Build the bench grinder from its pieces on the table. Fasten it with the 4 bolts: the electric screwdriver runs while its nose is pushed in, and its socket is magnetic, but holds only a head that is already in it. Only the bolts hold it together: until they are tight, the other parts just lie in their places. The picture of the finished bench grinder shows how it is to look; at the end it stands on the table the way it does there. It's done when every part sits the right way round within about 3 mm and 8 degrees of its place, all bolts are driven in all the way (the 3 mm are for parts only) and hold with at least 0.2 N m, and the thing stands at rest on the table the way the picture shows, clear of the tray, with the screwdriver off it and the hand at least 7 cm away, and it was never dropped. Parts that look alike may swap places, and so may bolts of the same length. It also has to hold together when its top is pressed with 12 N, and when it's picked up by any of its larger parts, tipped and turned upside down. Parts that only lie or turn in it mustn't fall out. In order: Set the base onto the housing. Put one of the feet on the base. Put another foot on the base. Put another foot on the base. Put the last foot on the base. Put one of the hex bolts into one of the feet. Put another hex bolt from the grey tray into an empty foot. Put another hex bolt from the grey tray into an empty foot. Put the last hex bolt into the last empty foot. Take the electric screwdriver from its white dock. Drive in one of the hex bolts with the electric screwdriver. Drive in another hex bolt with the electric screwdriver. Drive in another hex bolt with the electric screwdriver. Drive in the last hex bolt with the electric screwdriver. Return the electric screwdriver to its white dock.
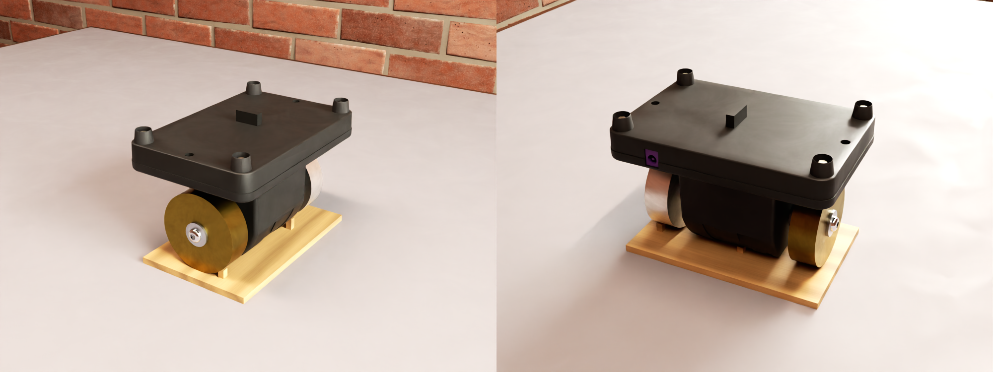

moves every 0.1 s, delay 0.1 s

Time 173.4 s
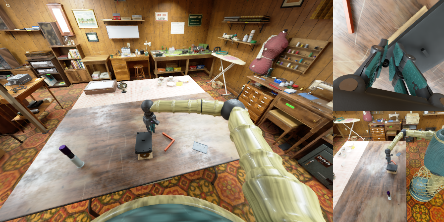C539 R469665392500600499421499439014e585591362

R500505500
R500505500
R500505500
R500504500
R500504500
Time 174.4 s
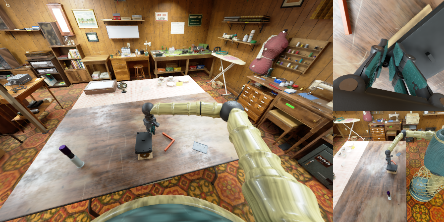C539 R469671392500600499421499439014e584594362

R500502500
R500502500
hold
R500500500
hold
hold
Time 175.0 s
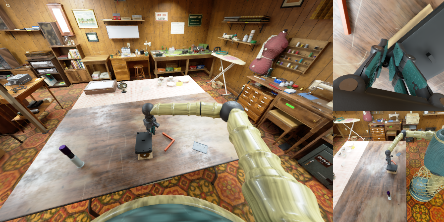C539 R469671392500600499421499439014e584594362

hold
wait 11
R500500500500500500509
hold
R500500500500500500515
hold
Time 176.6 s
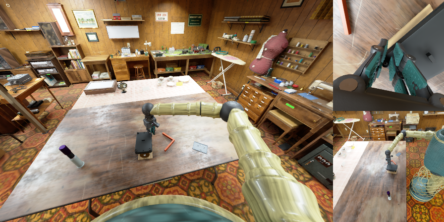C539 R469671392500600499421499439030e584594362

R499500500500500500494
hold
hold
R500500499
hold
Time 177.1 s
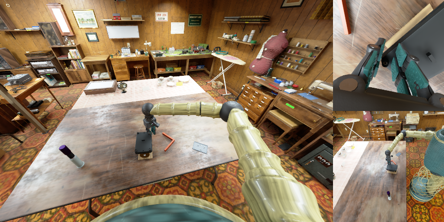C539 R469671392500600499421499439024e584594362

hold
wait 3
Re495470504
hold
hold
hold
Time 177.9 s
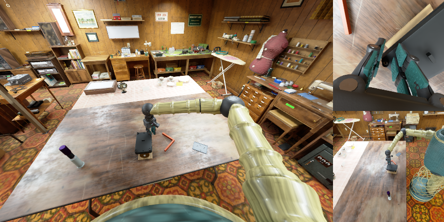C539 R469671392500600499421499439024e583587363

hold
hold
hold
hold
hold
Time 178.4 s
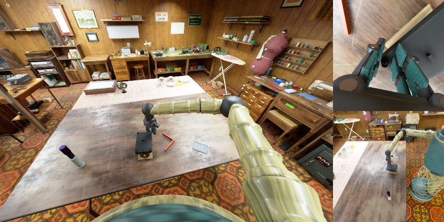C539 R469671392500600499421499439024e583587363

hold
hold
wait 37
R500496500
R500491500
R505483500500502500500
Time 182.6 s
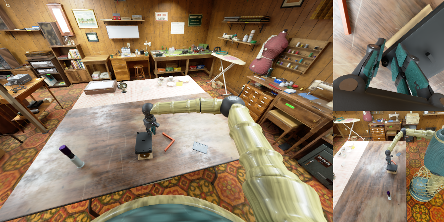C539 R469670392500600499421499439024e583586363

R514476500500504499488
R527477499499511499500
R540486496497520499500
R544495496496526498500e537500488
R540500496495528498500
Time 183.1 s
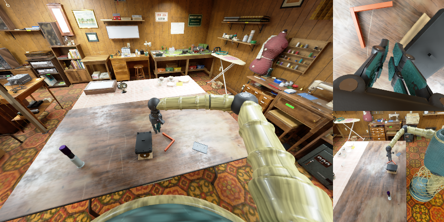C539 R483661391501600497409499458012e594580360

R536504495495529499500
R536504496495529499500
R536506497495530499500
R534507497495530500500
R534508497496529500500e533509482
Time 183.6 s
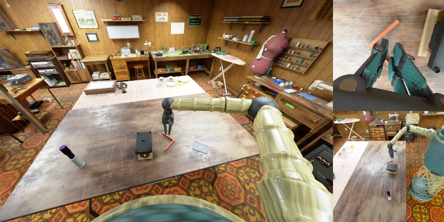C539 R505664389497599488402499519012e615582351

R535508496496529501500
R536510496496529502500
R535510498496530502500
R534512498496530502500
R532511498496529503500
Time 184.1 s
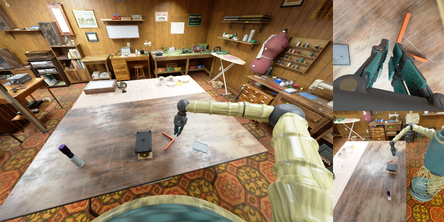C539 R524667387486598485427500569012e635584338

R532512498497529503500e532509471
R532514498498529503500
R532516498498529504500
R531516498499529504500
R532517498499529504500
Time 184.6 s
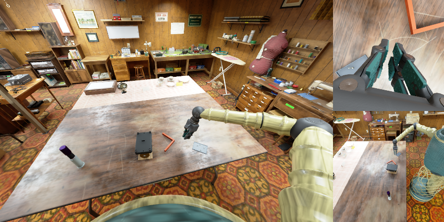C539 R542677386472596493475500597012e651590321

R534521497499529504500e527510465
R533524498500524504500
R528527498501517503500
R519524499501510501500
R510518499500504500500
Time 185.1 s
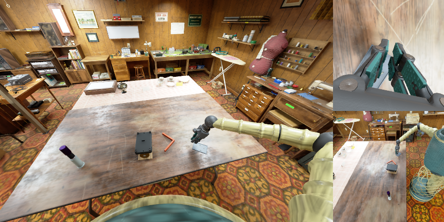C539 R558690385466594504513500599012e661594307

R503510499500501500500
hold
hold
hold
hold
hold
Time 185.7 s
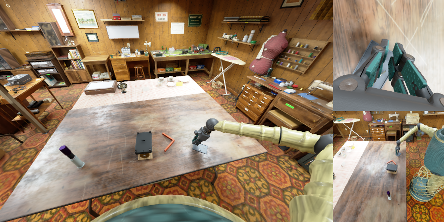C539 R559693385466594505514500599012e661595307

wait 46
R499502499500501500500
R499504497
R499505497500502500500
R499504497
R499504497
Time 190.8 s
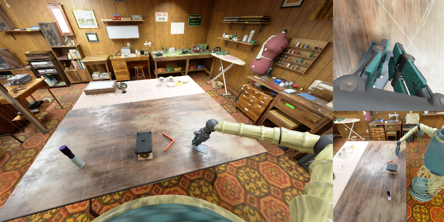C539 R558694384466594505516500599012e661595307

R499505498500501500500
R499506499
R499505500
R499504500
R500503499
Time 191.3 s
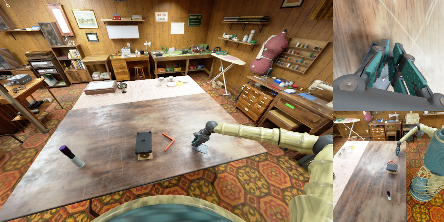C539 R558697384466594506517500598012e661596307

R500503499
R500504499
R499500500
hold
hold
